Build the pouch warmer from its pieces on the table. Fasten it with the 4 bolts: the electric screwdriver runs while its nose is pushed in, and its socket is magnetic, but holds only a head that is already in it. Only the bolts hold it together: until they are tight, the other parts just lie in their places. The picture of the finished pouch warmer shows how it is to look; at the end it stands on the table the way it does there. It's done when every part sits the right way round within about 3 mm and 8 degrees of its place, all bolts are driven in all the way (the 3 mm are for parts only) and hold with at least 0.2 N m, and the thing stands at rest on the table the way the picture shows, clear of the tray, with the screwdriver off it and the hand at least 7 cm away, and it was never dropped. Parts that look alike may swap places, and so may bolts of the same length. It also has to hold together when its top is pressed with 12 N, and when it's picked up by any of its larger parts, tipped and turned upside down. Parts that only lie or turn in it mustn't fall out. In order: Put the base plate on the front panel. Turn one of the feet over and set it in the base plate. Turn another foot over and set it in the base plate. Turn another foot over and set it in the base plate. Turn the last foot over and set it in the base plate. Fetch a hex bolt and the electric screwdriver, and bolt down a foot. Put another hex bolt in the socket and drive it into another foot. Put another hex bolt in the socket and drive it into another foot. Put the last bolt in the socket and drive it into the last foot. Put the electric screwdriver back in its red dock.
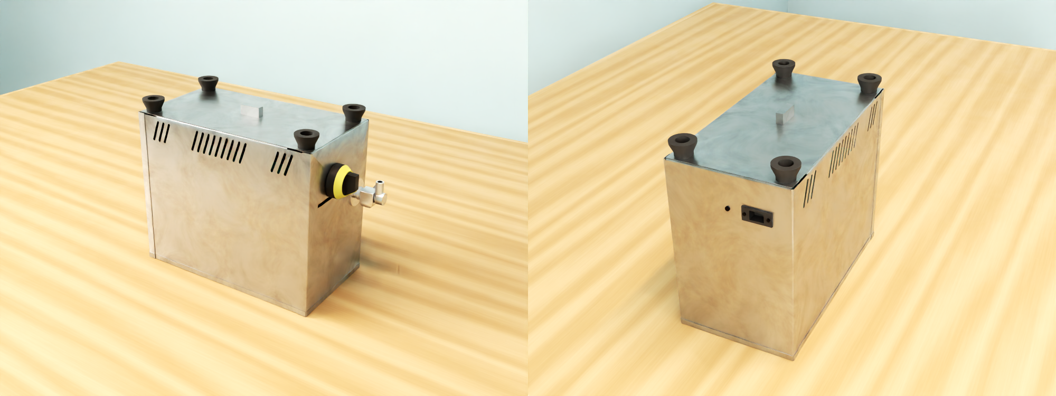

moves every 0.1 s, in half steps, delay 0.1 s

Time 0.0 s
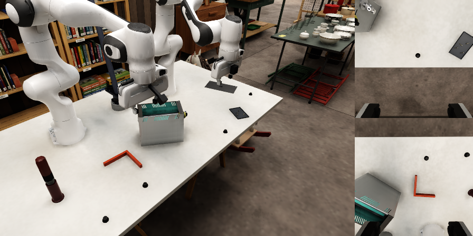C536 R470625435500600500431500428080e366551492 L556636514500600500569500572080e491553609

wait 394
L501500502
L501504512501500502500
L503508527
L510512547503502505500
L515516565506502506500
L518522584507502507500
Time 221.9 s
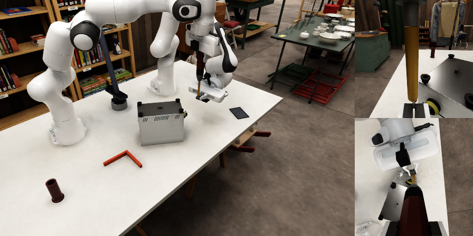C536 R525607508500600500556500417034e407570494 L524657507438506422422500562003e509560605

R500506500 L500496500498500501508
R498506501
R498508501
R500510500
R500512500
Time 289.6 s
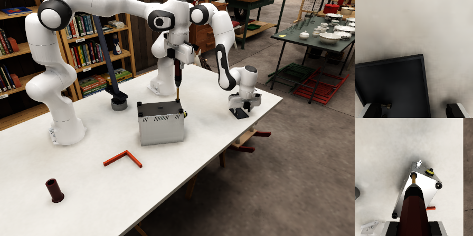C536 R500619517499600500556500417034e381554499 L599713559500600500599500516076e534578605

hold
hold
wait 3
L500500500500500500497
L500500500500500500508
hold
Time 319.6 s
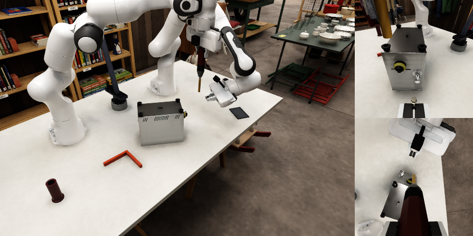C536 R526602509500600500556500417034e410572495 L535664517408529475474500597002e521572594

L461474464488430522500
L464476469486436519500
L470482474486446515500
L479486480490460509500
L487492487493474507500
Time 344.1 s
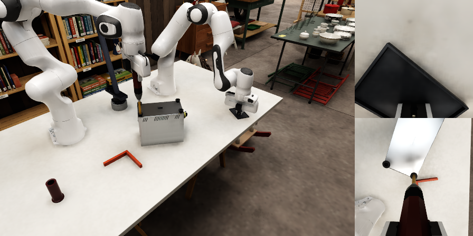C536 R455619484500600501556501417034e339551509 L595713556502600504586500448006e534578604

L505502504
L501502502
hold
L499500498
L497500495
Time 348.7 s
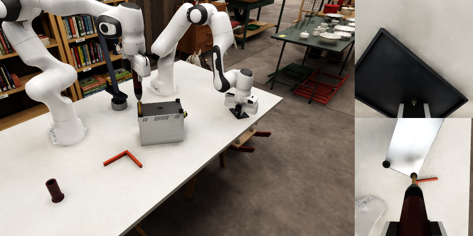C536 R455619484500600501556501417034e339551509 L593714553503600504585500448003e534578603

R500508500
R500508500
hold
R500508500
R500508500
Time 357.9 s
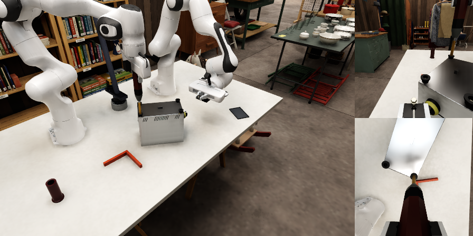C536 R455620484499600500556501417034e339551509 L524657507438506422422500563003e507560603

R511458502
R527446508
R546442515
R566440523
R581442527
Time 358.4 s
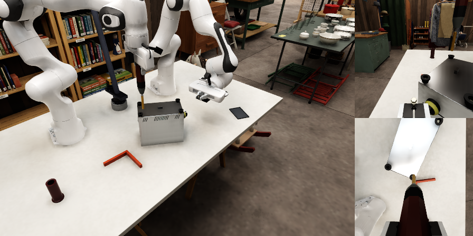C536 R461610486500600500556501417034e343550508 L524657507438506422422500563003e507560603

R592450532
R598458530
R600468534
R600472537
R602476540
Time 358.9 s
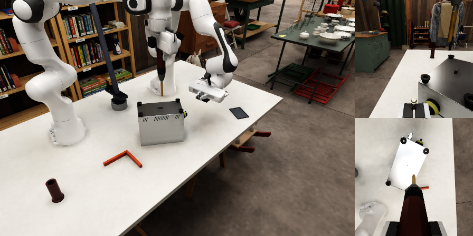C536 R484598493499600500556501417034e365550501 L524657507438506422422500563003e507560603

R601480535
R602488533
R603492534
R597504533
R586516531
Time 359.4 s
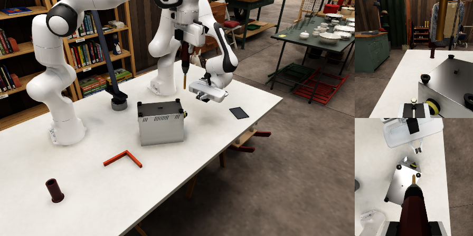C536 R511594503499600500556501417034e393560495 L524657507438506422422500563003e507560603

R564526524
R544528519
R523522509
R508514504
R501506502
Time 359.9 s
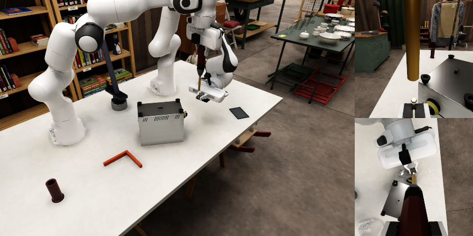C536 R526600508499600500556501417034e411573496 L524657507438506422422500563003e507560603

hold
R498500501
hold
hold
hold
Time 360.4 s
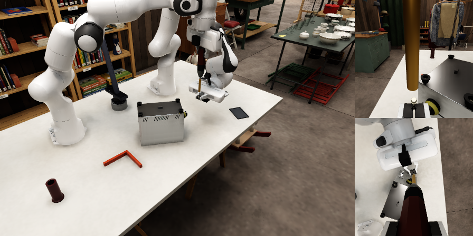C536 R526602509500600500556500417034e410572496 L524657507438506422422500563003e507560603

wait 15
R500498500
R499506498
R496514498
R496518498
R496514498
R498510497 L500498500
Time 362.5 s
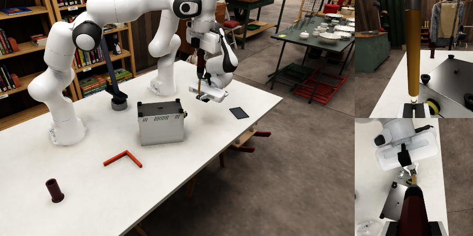C536 R526605508500600500556500417034e408571496 L524657507438506422422500563003e507560603

R499506498
R500506500
R499506498
R499506498
R499508498
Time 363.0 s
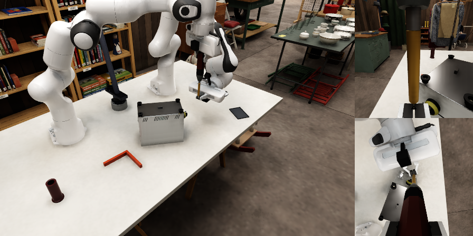C536 R525607508500600500556500417034e407570495 L524657507438506422422500563003e507560603

R500508500
R500508500
R500510500
R500510500
R500510500
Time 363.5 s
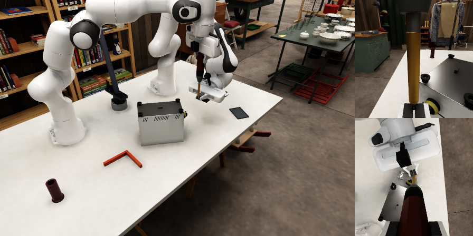C536 R525608508500600500556501417034e407570495 L524657507438506422422500563003e507560603

R500512500
hold
hold
R502504499
R503504501
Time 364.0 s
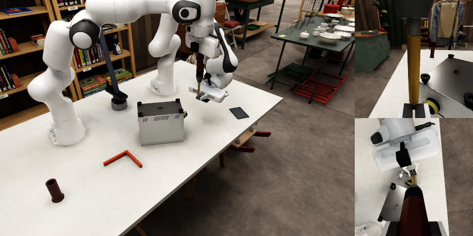C536 R525609508500600500556500417034e407570495 L524657508437506422422500563003e507560603

R501500502 L500498500
R501500502
R500500500
hold
hold
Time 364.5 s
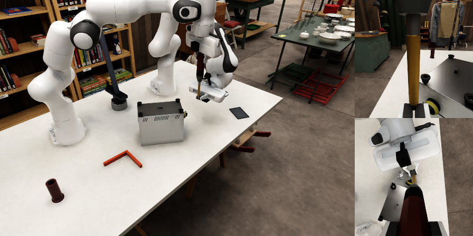C536 R525608508500600500556500417034e407570495 L524657507437506422422500563002e507560603

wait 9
L500498500500500500516
hold
hold
hold
hold
L504500507
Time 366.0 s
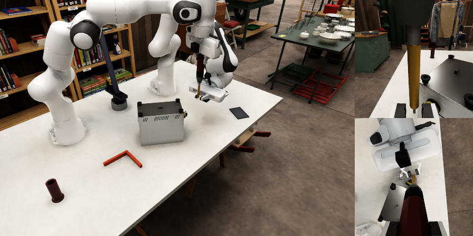C536 R525609508499600500556500417034e407570495 L524657507437506422422500563018e507560603

R500494500 L512498514
R500490500 L520494525
R498486501 L525490536
R498476501 L534482550
R493468500 L538474559500500500540
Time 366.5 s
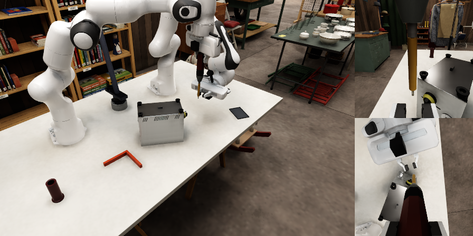C536 R525607508500600500556500417034e407570495 L529655514438506422422500562018e507559605

R483460500 L540464570500500500540
R468458500 L539462575498502501540
R448456499 L540460577498502501538
R430460499 L538462574
R411470500 L535462566499500498500
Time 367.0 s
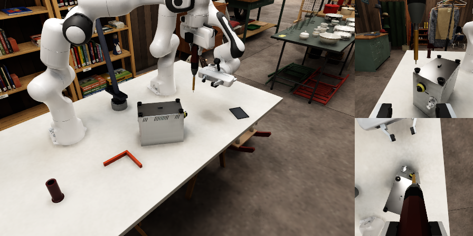C536 R517598508500600500556500417034e402565495 L539646532438506422422500562058e503555614

R401484500 L529470553
R397494497 L521476539
R398500496 L515484526
R400504498 L506492513
R398506499
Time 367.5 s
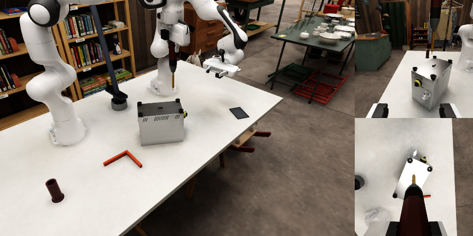C536 R491596508500600500556500417034e374552500 L545640544438506422422500562061e500553620

R396510500 L500500500
R396516500
R402526501e404504519
R408532499
R420540496
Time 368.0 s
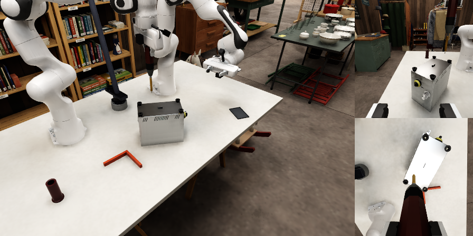C536 R464601508500600501556500417034e346550507 L545640544437506422422500563061e500553620

R434542499
R452540501
R471532500
R487526499
R496520501
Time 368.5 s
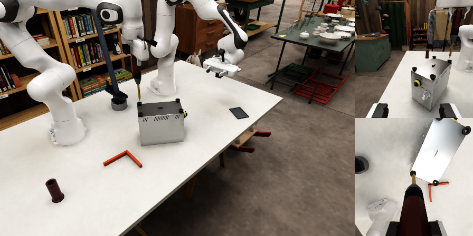C536 R451612507500600500556500417034e331553510 L545640544438506422422501563061e500553620

R498514501
R500510500
R500506500
R498504501
hold
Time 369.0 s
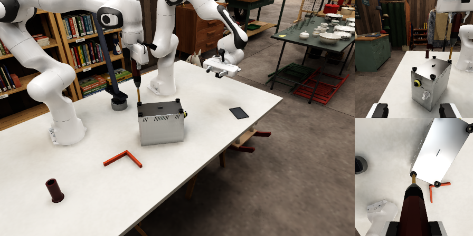C536 R451616507500600500556500417034e331553510 L545640544438506422422500563061e500553620

R500498500
hold
hold
R500498500
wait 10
R501498502
hold
hold
hold
hold
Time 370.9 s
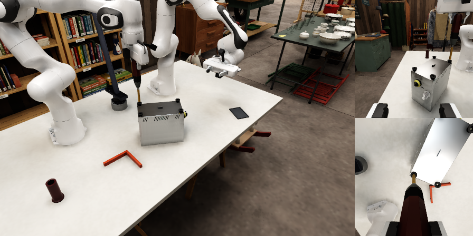C536 R451616508500600500556500417034e331553510 L545640544438506422422500563061e500553620

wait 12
R500500500
R500502500
R500504500
R500502500
R500502500
R501502502
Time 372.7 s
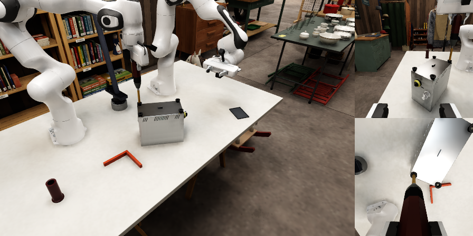C536 R451617508500600500556501417034e331553510 L545640544438506422422500563061e500553620

R501502502
R500502500
R500502500
R500502500
R500502500
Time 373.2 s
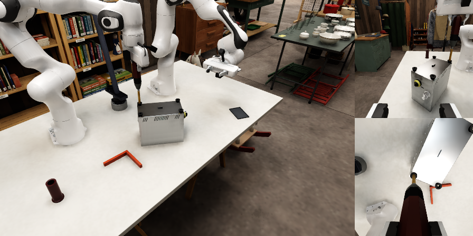C536 R451618508500600500556500417034e331553510 L545640544438506422422500563061e500553620

R500504500
hold
hold
R499500498
hold
R500502500
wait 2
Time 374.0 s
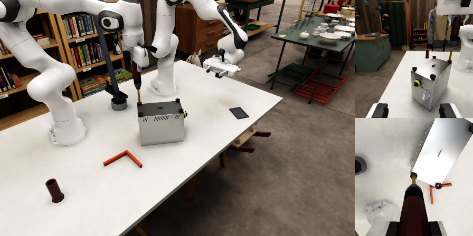C536 R451619508500600500556501417034e331553510 L545640544438506422422501563061e500553620

hold
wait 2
Re499498491
hold
R500502500
R500504500
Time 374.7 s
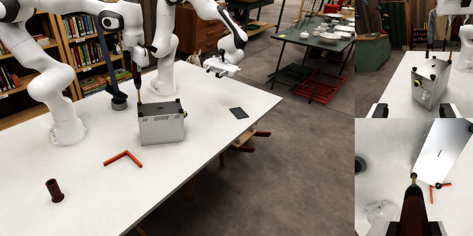C536 R451619508499600500556500417034e332553509 L545640544438506422422500563061e500553620

R500506500
R500506500
R500506500
R500506500
R500506500
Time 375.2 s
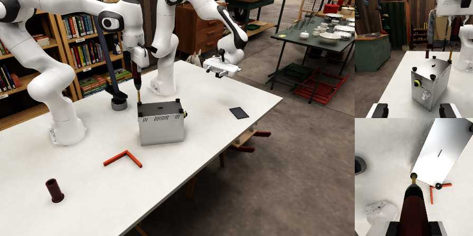C536 R451619508499600500556500417034e332553509 L545640544438506422422501563061e500553620

R500506500
R500508500
hold
hold
hold
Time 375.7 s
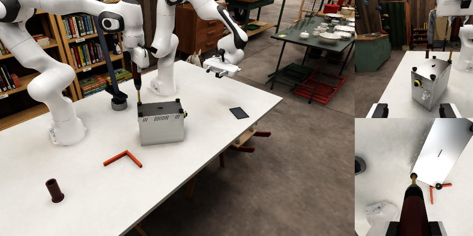C536 R451620508499600500556500417034e332553509 L545640544438506422422501563061e500553620

hold
R500508500
hold
hold
hold
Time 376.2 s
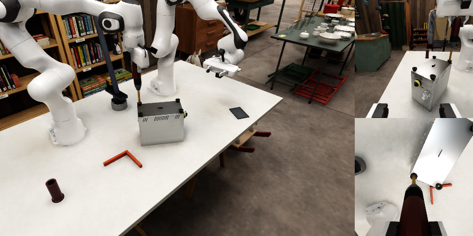C536 R451620508499600500556500417034e332553509 L545640544438506422422501563061e500553620

hold
R500508500
hold
hold
hold
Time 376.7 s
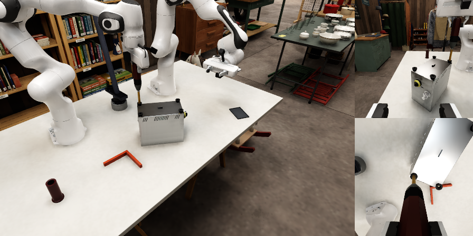C536 R451620508499600500556500417034e332553509 L545640544438506422422501563061e500553620

hold
R499508498
hold
hold
hold
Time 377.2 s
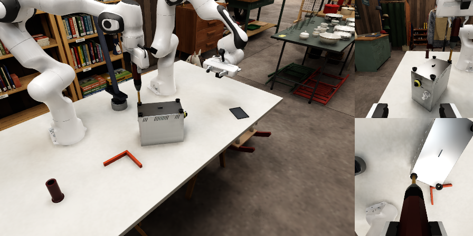C536 R451620508500600500556501417034e332553509 L545640544438506422422501563061e500553620

hold
hold
R500508500
hold
hold
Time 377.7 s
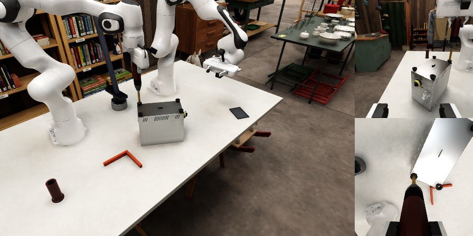C536 R451620508500600500556501417034e332553509 L545640544438506422422501563061e500553620

hold
hold
hold
hold
hold
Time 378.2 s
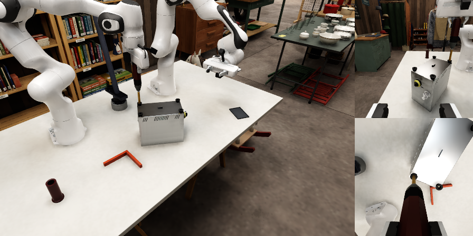C536 R451621508500600500556501417034e332553509 L545640544438506422422501563061e500553620

hold
R500508500
hold
R500506500
hold
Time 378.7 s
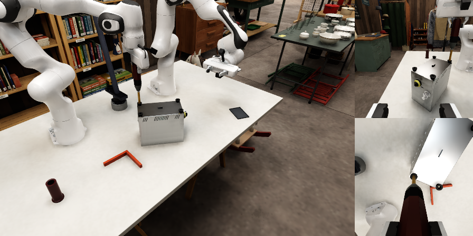C536 R451621508500600500556501417034e332553509 L545640544438506422422501563061e500553620

hold
hold
hold
R500506500
hold
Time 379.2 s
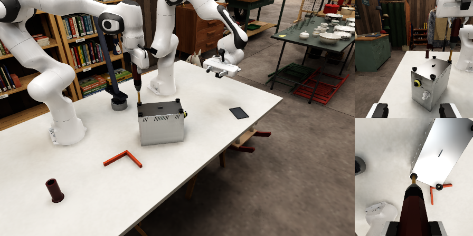C536 R451621508500600500556500417034e332553509 L545640544438506422422501563061e500553620

R500508500
hold
R500506500
hold
hold
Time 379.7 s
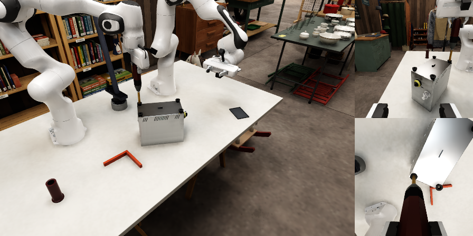C536 R451621508499600500557501418034e332553509 L545640544438506422422501563061e500553620

hold
hold
hold
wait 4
Re502498484
hold
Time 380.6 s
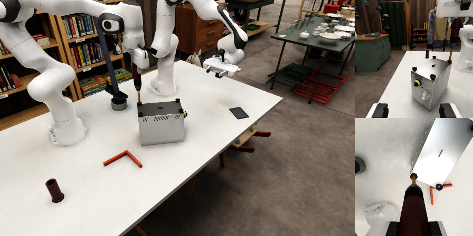C536 R451621508499600500556500417034e332553509 L545640544438506422422501563061e500553620

hold
hold
hold
hold
hold
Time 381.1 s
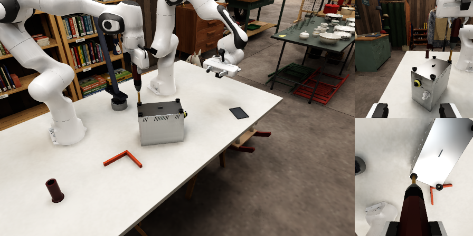C536 R451621508499600500556501417034e332553507 L545640544438506422422501563061e500553620

hold
hold
hold
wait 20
R500504500
R500500500
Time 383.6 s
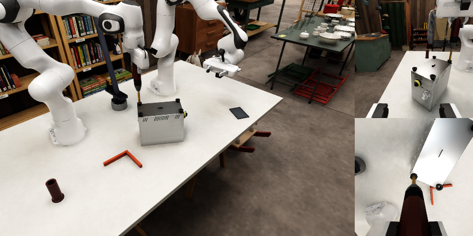C536 R451621508499600500556501417034e332553507 L545640544438506422422501563061e500553620

R500494500
R500486500
R502478496
R507464488
R511460471
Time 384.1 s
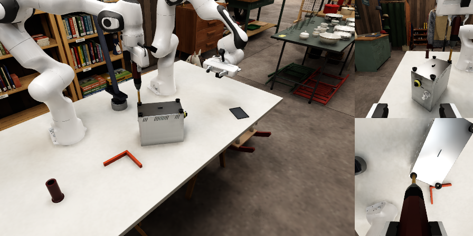C536 R451618507500600501556501417034e331553507 L545640544438506422422500563061e500553620

R514460449
R510464428
R501470412
R487480402
R475490399
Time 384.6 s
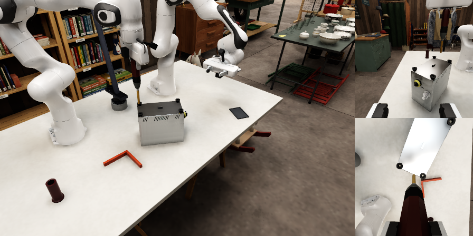C536 R453609490500600501556501417034e334552506 L545640544438506422422500563061e500553620

R466498400
R460504402
R457508404
R454510403
R451514405
